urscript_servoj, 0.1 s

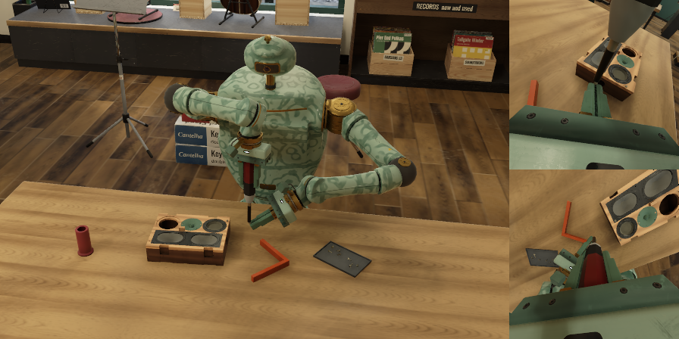R joints 135 5 -99 69 -101 116 37, 562 0 251, 1 0 -100, -22 -98 0, 31. L joints 89 45 -85 116 -120 31 4, 556 14 98, 36 -81 -46, -90 -43 5, 2. Torso joints 166. Base. Camera 1923 235 1089, -85 -14 -50, -16 99 1
servoj([2.3600, 0.0924, -1.7232, 1.2067, -1.7668, 2.0230, 0.6443]) # right
rq_move(182) # right
servoj([1.5589, 0.7916, -1.4791, 2.0201, -2.0924, 0.5333, 0.0654]) # left
rq_move(250) # left
set_torso([0.166])
set_base([0.000, 0.000, 0.0000])

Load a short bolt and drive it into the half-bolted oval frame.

servoj([2.3615, 0.0925, -1.7225, 1.2082, -1.7664, 2.0239, 0.6447]) # right
rq_move(196) # right
servoj([1.5483, 0.7862, -1.4614, 1.9439, -1.6861, 0.5147, -0.1121]) # left
rq_move(248) # left
set_base([0.000, 0.000, -0.0003])
